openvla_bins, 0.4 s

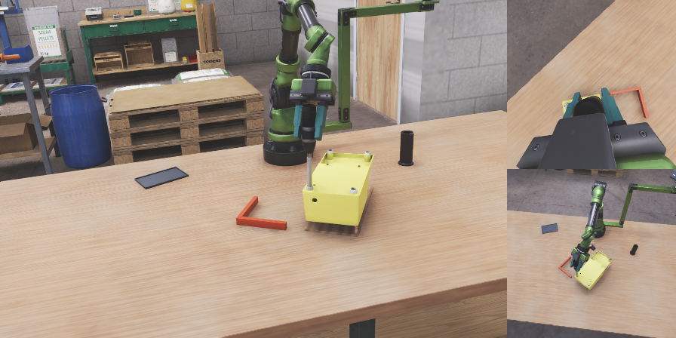R 123 -79 1102, -14 98 -15, -93 -7 37, 37. Camera 604, -7 -92 -38

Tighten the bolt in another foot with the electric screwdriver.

136 121 148 90 125 144 1
